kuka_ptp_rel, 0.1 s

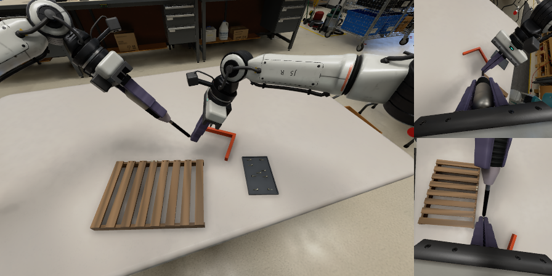R joints 94 16 -101 77 -70 60 -34, 518 49 118, 0 41 -91, 100 0 0, 2. L joints 86 49 -75 87 -65 79 0, 514 148 225, 1 -59 -81, -61 -64 47, 36. Torso joints 316. Base. Head 1 48. Camera 149 2 523, 67 2 -74, 2 -100 0

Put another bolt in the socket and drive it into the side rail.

R: GRIP(0.1)
L: PTP_REL {A1 -0.67, A2 0.20, A3 0.93, A4 0.30, A5 -0.36, A6 0.03, A7 -6.51}
L: GRIP(26.0)
